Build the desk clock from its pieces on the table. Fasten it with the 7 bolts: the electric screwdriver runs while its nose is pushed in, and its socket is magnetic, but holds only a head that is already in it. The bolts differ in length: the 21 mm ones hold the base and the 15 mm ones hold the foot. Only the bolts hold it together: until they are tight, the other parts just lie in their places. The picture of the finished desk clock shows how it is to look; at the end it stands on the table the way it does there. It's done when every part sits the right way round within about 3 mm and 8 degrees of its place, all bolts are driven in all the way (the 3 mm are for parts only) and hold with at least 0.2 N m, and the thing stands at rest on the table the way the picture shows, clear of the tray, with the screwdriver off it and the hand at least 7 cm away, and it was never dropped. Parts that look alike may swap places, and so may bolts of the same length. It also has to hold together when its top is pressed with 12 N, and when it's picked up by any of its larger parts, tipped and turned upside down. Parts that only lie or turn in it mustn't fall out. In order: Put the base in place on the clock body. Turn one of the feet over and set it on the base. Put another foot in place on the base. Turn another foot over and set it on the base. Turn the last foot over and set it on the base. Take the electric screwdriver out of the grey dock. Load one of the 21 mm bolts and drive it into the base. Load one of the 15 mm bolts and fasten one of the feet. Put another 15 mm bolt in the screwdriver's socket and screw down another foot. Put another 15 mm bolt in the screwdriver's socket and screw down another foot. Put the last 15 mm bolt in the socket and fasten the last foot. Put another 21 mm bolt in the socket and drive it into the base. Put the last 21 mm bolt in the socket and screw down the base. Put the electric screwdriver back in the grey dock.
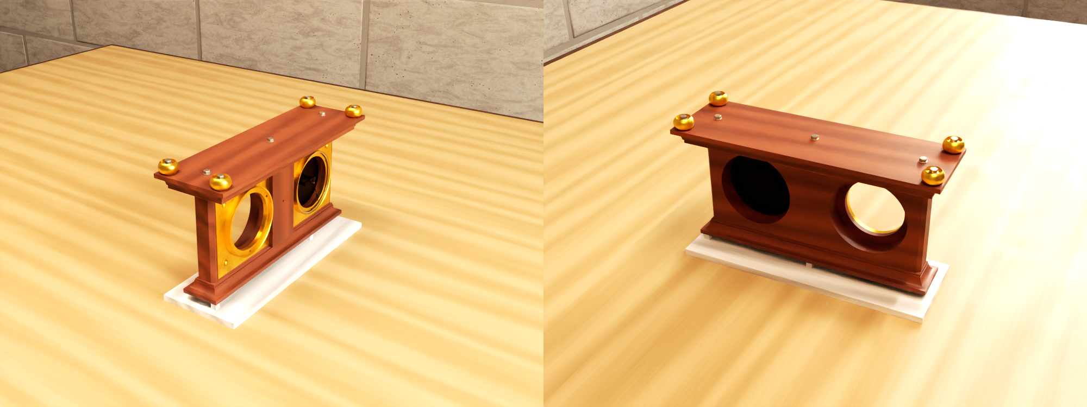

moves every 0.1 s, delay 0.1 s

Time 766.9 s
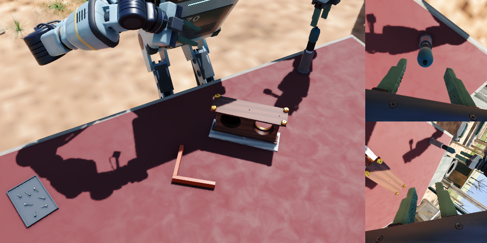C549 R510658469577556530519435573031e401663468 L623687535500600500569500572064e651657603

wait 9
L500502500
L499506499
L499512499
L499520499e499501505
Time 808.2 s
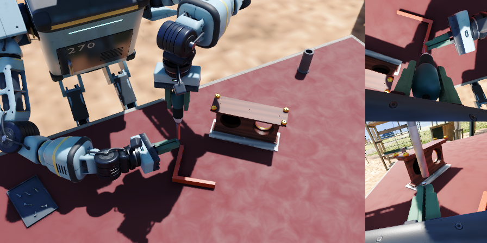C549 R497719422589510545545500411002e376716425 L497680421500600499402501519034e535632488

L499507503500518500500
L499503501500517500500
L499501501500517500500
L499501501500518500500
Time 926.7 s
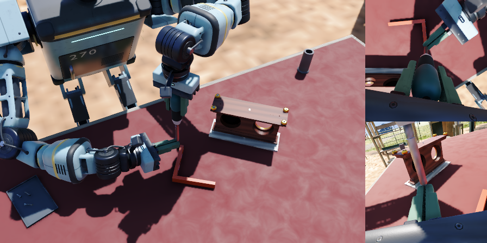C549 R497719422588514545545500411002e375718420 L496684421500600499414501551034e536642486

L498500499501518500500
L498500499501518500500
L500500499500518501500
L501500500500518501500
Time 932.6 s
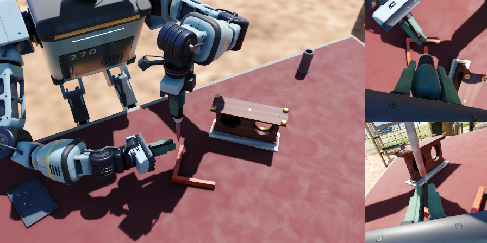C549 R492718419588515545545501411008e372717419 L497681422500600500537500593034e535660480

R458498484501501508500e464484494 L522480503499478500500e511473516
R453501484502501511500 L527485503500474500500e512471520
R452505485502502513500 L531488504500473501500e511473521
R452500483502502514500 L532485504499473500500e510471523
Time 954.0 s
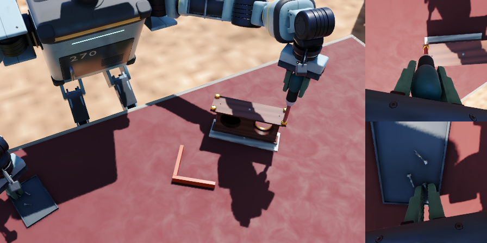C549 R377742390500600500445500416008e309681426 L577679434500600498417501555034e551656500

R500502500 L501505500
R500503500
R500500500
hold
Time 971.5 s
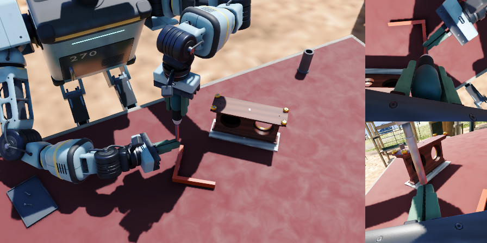C549 R497719422588514545545500411002e377723423 L496684422499600498413501550035e537647486

R500498500 L499500499501517500500
L499500498501518500500
L501501499500518501500
L502500500499518501500
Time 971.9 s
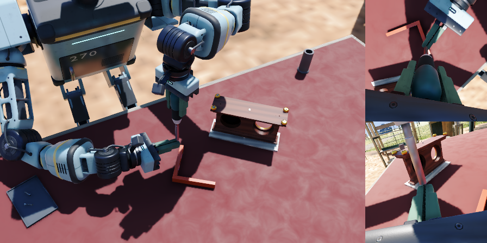C549 R497719422588514545545500411002e377723423 L496684421499600499430500571035e537648485

L501500499500517500500
L500500500500517499500
L501500500500518500500
L501500501500518500500
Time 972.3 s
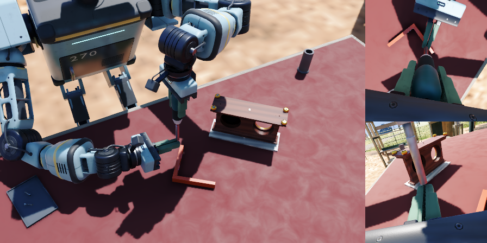C549 R497719422588514545545500411002e377723423 L496684421498600499452500588035e537649484

L501500502500517500500
L499500503499518500500
L498499501500518500500
L498499500501518500500
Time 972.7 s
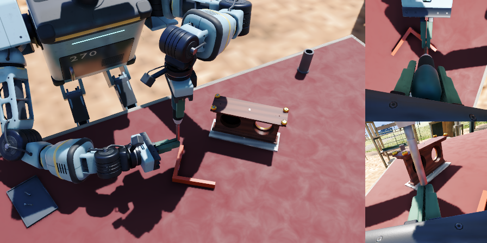C549 R497718422588514545545500411001e377723423 L497684422498600499478501597035e538651485

L498500499501518500500
L499500500500517501500
L500500500500517501500
L501501501500518501500
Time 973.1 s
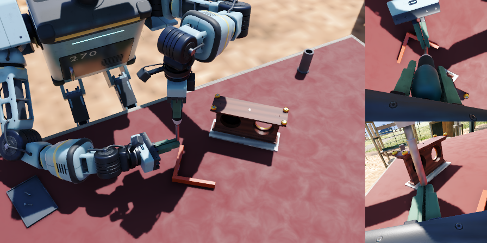C549 R497719422588514545545500411002e377723423 L496684422499600500505501600035e537652483

L500501500501518500500
L500500500501518500500
L500500501500517500500
L501500501500510501500
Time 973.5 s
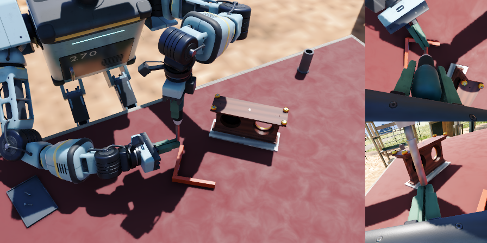C549 R497719422588514545545500411001e377723423 L496684421499600500532500595035e537653483

hold
hold
hold
Le492536486
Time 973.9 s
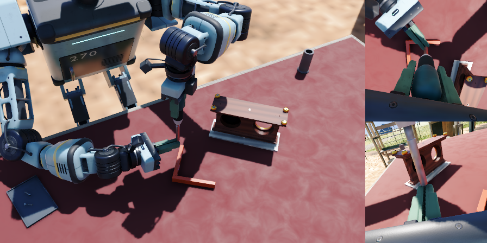C549 R497719422588514545545500411002e377723423 L497684422498600500540501592035e537654483

Re499499499
Le497514495
hold
hold
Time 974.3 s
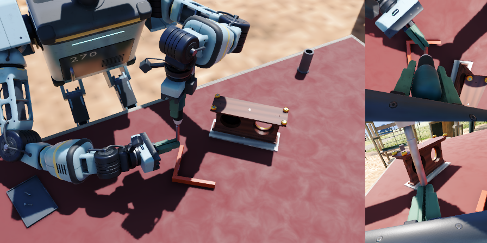C549 R497718421588514545545500411002e377723422 L497684421498600500540501592035e536662480

hold
hold
hold
hold
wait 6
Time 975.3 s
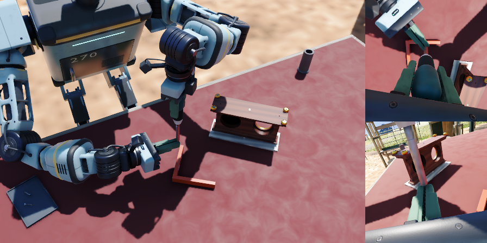C549 R497719422588514545545500411002e376723422 L497684422498600500540501592035e536663480

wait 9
R500500500500500500514
R500500500500500500511
hold
hold
R498500500 L500497500
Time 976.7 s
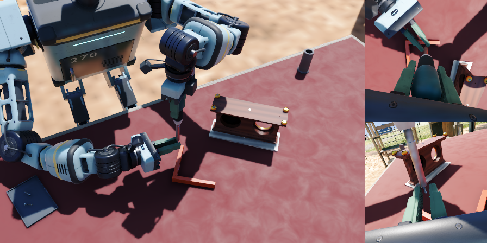C549 R497719422588514545545500411013e376723422 L497685422498600501540500592035e536663480

R495499498 L500492500
R489499495 L502486501e500487502
R481498492501500502500 L509478502e502478506
R473498489501501505497e476495492 L519472505e506473511
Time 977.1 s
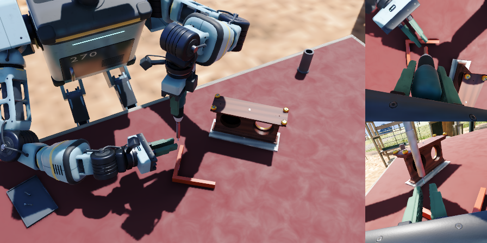C549 R493718420588514545545500411013e374723422 L497681422498600501540500592035e535661480

R465500488502501510506 L530471509e511472518
R459503489503502515500 L539473512e514474523
R456498488502503517500 L545472513499498500500e514474526
R455501490502503519500 L547479513500495499500e514478527
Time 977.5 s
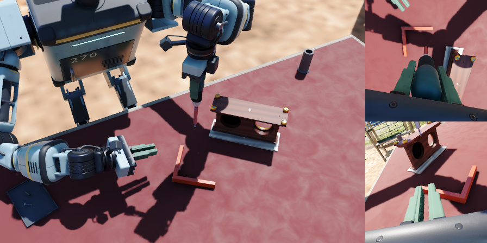C549 R477718415586528542541510409009e361718418 L512668426498600500540500592035e540649488

R456505490503504520500 L547485514500490499500e512479528
R457502489503505519500 L547486512500485500500e510476529
R455506491503505520500 L547491514500481500500e507482525
R456502490501506519500 L542490513499479499500
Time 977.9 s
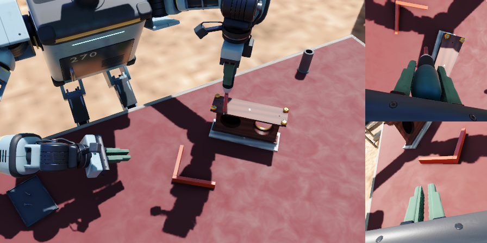C549 R458720410577551538529525408009e345707414 L533662432498600500522500597035e545640500

R455505491502507520500 L541495512500477499500e506498514
R455501490501508519500 L541494510500475500500
R456504490500508519500 L540498511500474500500
R456504491500508519500 L537499511500474499500
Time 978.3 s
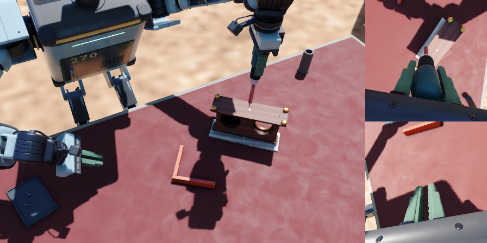C549 R438722406563571531510532406009e333697414 L551660437498600499486500599035e548637507

R456504491500509519500e481478505 L537500510500473499500e503499506
R456504490499510519500 L536502509500472500500
R456505490498511519500 L535505509500471500500
R455506490497511519500 L533509509500471500500
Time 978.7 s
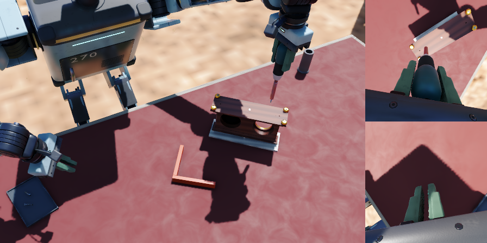C549 R418724401544587522486531406009e324688416 L567661442499600499447500585035e550638510

R455505490497511518500 L528511508500474500500
R455506490496512517500 L521513507500479500500e504504505
R456508490495512517500 L515516505500485500500
R458509491495512517500 L508517502500491500500
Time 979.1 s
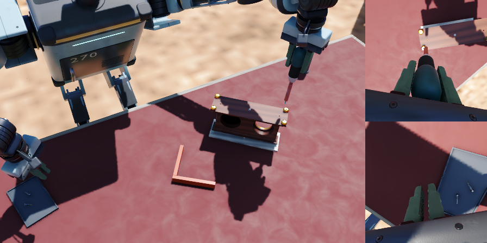C549 R398726397522597511462518409009e317683420 L579667445499600498420500560035e552640512

R464511492495511515500 L503514500500496500500
R471514494496508512500 L501508500
R480517496497506508500 L499503500
R488518498498504505500
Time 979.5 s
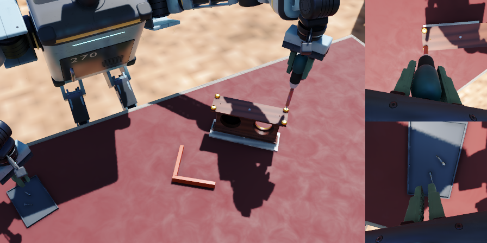C549 R384732393503600502447503415009e312681423 L580672446499600498417500555035e554643513

R495514499 L500499500
R499509500
R500504500
hold
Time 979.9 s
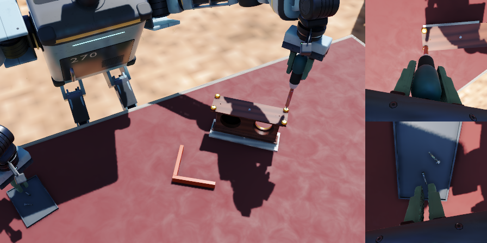C549 R382737393500600501445501417009e311683424 L580672446499600498417500555035e554643514

hold
hold
hold
hold
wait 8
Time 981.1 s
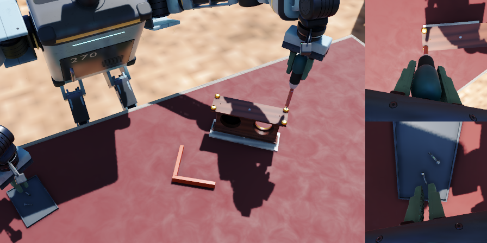C549 R382737393500600501445501416009e311683424 L580672446499600498417500555035e554643514

hold
hold
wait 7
L500500501
L501502503
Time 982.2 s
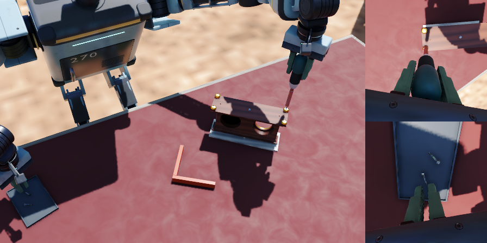C549 R382737393500600501445501416009e311683424 L580672446499600498417500555035e554643514

L502504505
L502505504
L501505503
L501503502
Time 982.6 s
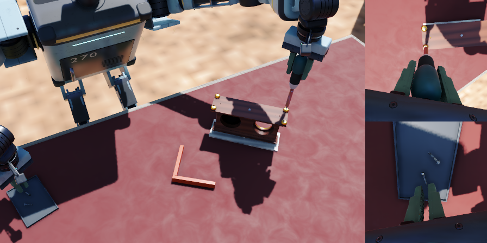C549 R382737393500600501445501416009e311683424 L581674447499600498417500555035e555644516

hold
L500501501
L499501501
L499501500
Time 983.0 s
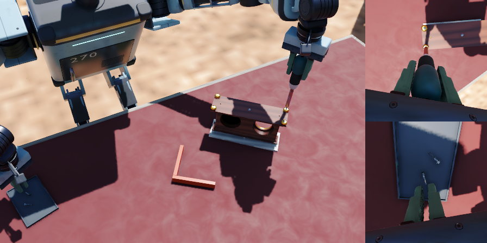C549 R382737393500600501445501416009e311683424 L581674447499600497417500555035e555645516

L499500499
hold
L500500499
L501500499
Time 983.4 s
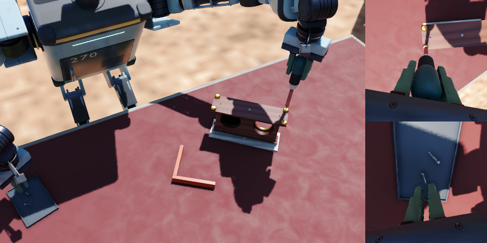C549 R382737393500600501445501416009e311683424 L581674447499600498417500555035e555645516

L502500500
hold
L501500501
L500500502
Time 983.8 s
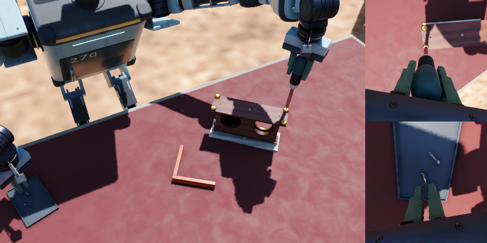C549 R382737393500600501445501416009e311683424 L581674447499600498417500555035e555645515

hold
L500500500
L499500499
hold
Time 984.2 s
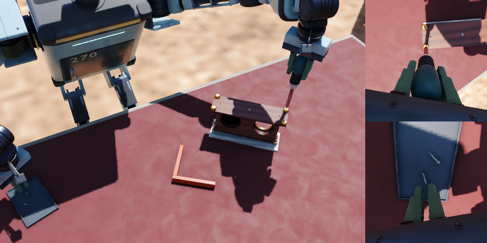C549 R382737393500600501445501416009e311683424 L581675448499600498417500555035e555645516

L499499500
hold
hold
hold
hold
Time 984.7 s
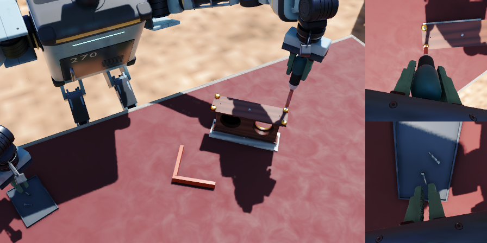C549 R382737393500600501445501416009e311683424 L581675447499600498417500555035e555645516

Le505532488
hold
hold
hold
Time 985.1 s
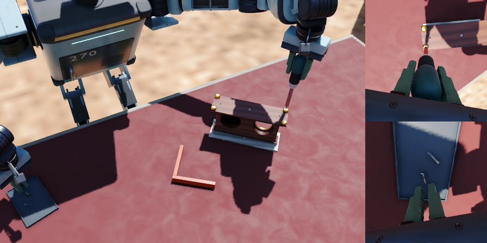C549 R382737393500600501445501416009e311681424 L581675447499600498417500556035e556650514

hold
hold
hold
L499499499
L499499498
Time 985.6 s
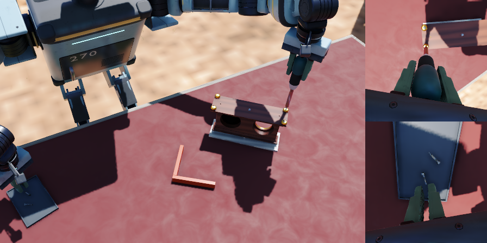C549 R382737393500600501445501416009e312682424 L581675447499600498417500555035e556653513

L499500498
hold
L500501499
L501501500
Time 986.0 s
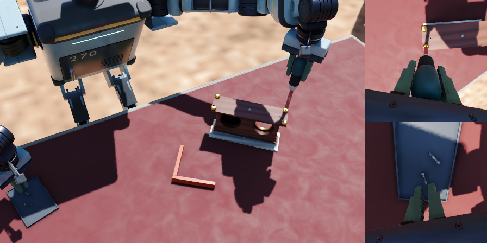C549 R382737393500600501445501416009e311682424 L581675447499600498417500555035e556653513

L501500501
L500500502
L499500502
L498500501
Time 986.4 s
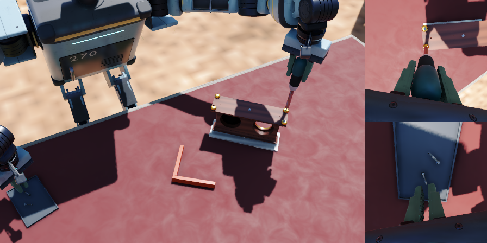C549 R382737393500600501445501416009e311682424 L581676447499600498417500555035e556654513

L498500500
L498501500
L499501499
hold
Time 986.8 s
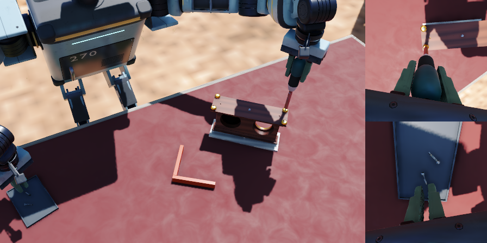C549 R382737393500600501445501416009e311682424 L580676447499600498417500555035e557654514

L501501499
hold
L501500500
hold
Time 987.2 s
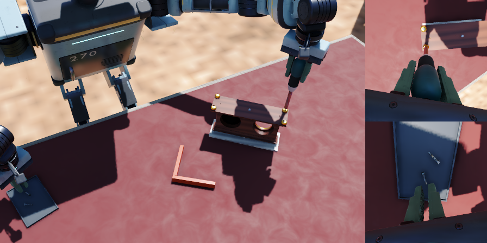C549 R382737393500600501445501416009e311682424 L581676447499600499417500555035e557654513

hold
hold
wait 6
L501501501
L502501502
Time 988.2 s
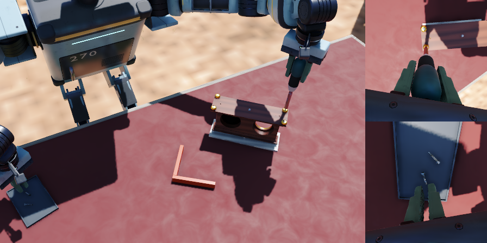C549 R382737393500600501445501416009e311682424 L581676447499600498417500555035e557654513

Le501497504
L501502501
hold
Le500497503
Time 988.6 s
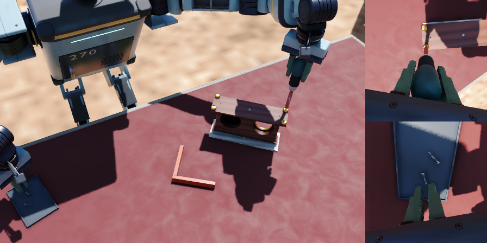C549 R382737393500600501445501416009e312680424 L581677448499600498417500555035e557653514

Re499504500 L499501500
L499501499e499495502
hold
L499500498
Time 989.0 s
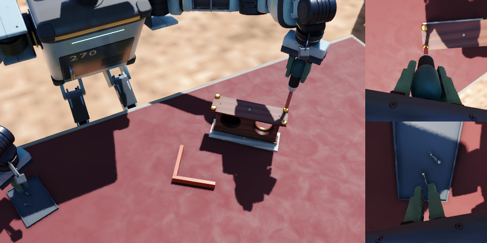C549 R382738393500600501445501416009e312681424 L581677448499600498417500555035e557652515

L501502498e498496500
hold
L502500500
L502500501
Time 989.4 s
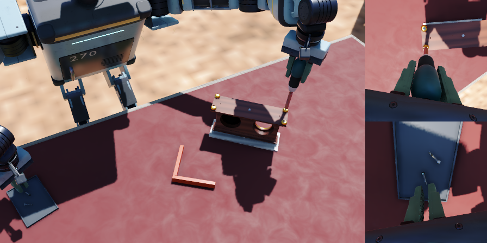C549 R382737393500600501445501416009e312682424 L581677447499600499417500555035e556650515

hold
L500501501
hold
L499502500
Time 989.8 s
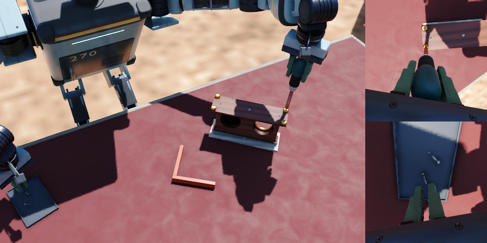C549 R382737393500600501445501416009e311682424 L581677447499600498417500555035e557650515

hold
L500501500
hold
hold
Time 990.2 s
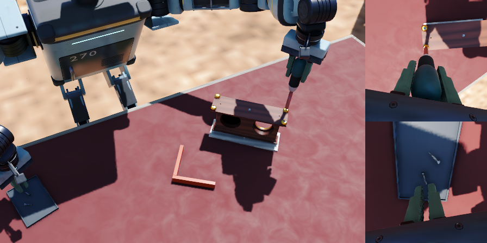C549 R382737393500600501445501416009e311682424 L581677447499600498417501555035e557650516

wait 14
L500502501
hold
L499502501
hold
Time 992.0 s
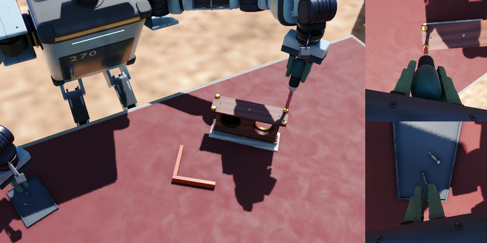C549 R382737393500600501445501416009e311682424 L581677448499600498417501555035e557650516

L499501500
L499501499
L500501498
hold
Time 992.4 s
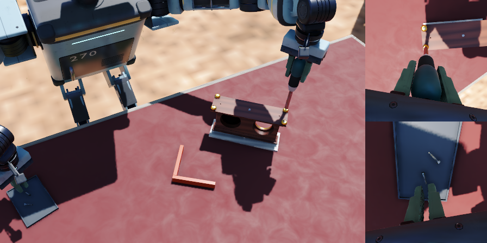C549 R382737393500600501445501416009e311682424 L581677447499600498417501555035e557650516

L502502499
L502502500
hold
L501501501
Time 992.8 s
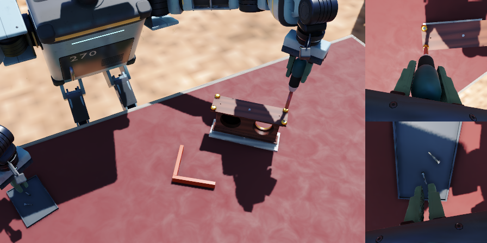C549 R382737393500600501445501416009e311682424 L581677447499600498417500555035e556650515

L500501502
hold
L500502500
hold
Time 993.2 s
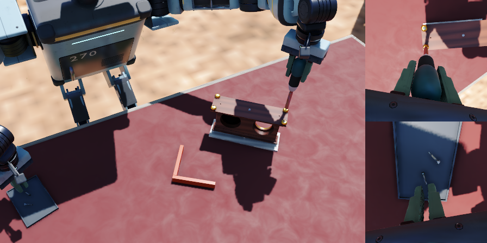C549 R382737393500600501445501416009e311682424 L581677448499600498417500555035e557650516

hold
L500501500
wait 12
L500502500
hold
L501502501
hold
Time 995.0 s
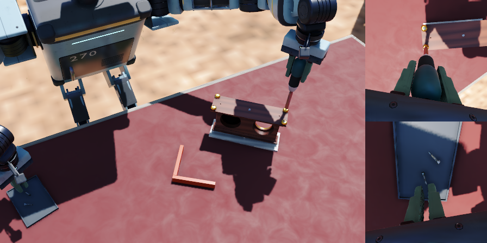C549 R382737393500600501445501416009e311682424 L581677447499600498417500555035e557650516

L500502501
L499502501
L498502500
L499502499
